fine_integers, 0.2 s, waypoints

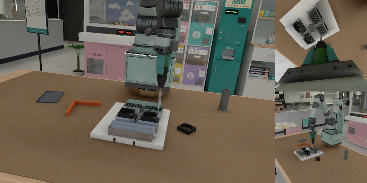R 377 93 232, 0 0 -100, -93 36 0, 37. Camera 1210 152 428, -93 -17 -33, -20 98 7
37660,9335,23211,17736,-25910,-34,3680

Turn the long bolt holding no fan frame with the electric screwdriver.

37656,9336,23861,17741,-25920,3,0
